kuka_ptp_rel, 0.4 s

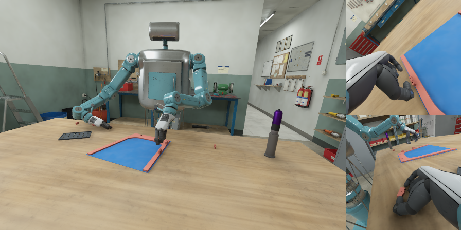R joints 14 35 -4 59 95 -98 -51, 307 -303 1, -61 54 -58, 66 75 1, 20, tips 17 22 107, 17 71 108, 6 43 74. L joints 39 13 -38 81 10 -68 33, 585 117 53, 1 -2 -100, -100 7 -2, 21, tips 17 -21 106, 17 -72 108, 6 -44 74. Torso joints 319. Base. Camera 1230 280 353, -96 -17 -24, -18 98 4

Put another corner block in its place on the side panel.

R: GRIP(13.5)
R: SET_thumb({thumb_x 0.1, thumb_y 5.1, thumb_z 0.0})
R: SET_index({index_x 1.3, index_y -4.9, index_z -0.1})
R: SET_middle({middle_x 0.0, middle_y 0.9, middle_z -0.2})
